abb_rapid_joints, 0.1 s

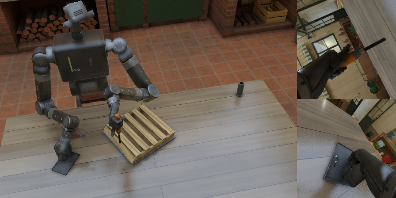R joints 11 13 -34 106 -23 -97 72, 418 -175 7, 4 -4 -100, 74 -67 6, 3, tips 17 34 107, 19 60 108, 6 43 74, -10 40 66, -22 39 59. L joints 35 27 -40 125 -10 -83 -32, 522 182 283, 70 64 -33, -65 75 7, 0, tips 66 -96 78, 22 -30 71, 6 -28 60, -11 -27 54, -28 -39 68. Torso joints 324. Base. Camera 1530 158 1415, -72 11 -68, 18 98 -4
T_ROB_R: MoveAbsJ [10.8,12.9,-34.3,106.1,-23.1,-96.6,71.8], vmax, fine, tool0;
T_ROB_R: g_MoveTo 2.6;
T_ROB_R: Set_thumb [17.5,34.1,106.6];
T_ROB_R: Set_index [18.5,59.8,108.3];
T_ROB_R: Set_middle [6.4,43.5,74.2];
T_ROB_R: Set_ring [-9.8,39.9,65.6];
T_ROB_R: Set_little [-21.5,39.5,59.0];
T_ROB_L: MoveAbsJ [35.1,26.7,-40.1,125.2,-9.5,-82.7,-32.2], vmax, fine, tool0;
T_ROB_L: g_MoveTo 0.0;
T_ROB_L: Set_thumb [65.7,-95.7,78.5];
T_ROB_L: Set_index [21.6,-30.1,71.3];
T_ROB_L: Set_middle [5.8,-28.3,60.3];
T_ROB_L: Set_ring [-11.0,-26.8,53.6];
T_ROB_L: Set_little [-27.7,-38.7,68.3];
Set_torso [323.8];
Set_base [0.0,0.0,0.0];

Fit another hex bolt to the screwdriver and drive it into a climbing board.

T_ROB_R: MoveAbsJ [10.4,13.9,-34.4,105.8,-21.4,-93.9,70.4], vmax, fine, tool0;
T_ROB_R: g_MoveTo 2.9;
T_ROB_R: Set_thumb [17.5,34.0,106.8];
T_ROB_R: Set_index [18.5,59.8,108.2];
T_ROB_R: Set_middle [6.4,43.5,74.4];
T_ROB_R: Set_ring [-9.8,39.8,65.6];
T_ROB_R: Set_little [-21.2,39.7,58.3];
T_ROB_L: MoveAbsJ [35.2,26.7,-40.0,125.2,-9.2,-83.0,-32.2], vmax, fine, tool0;
T_ROB_L: Set_thumb [64.3,-95.4,80.1];
T_ROB_L: Set_index [21.8,-29.4,67.3];
T_ROB_L: Set_middle [5.6,-30.7,58.9];
T_ROB_L: Set_ring [-11.1,-27.9,50.6];
T_ROB_L: Set_little [-27.8,-39.6,67.4];
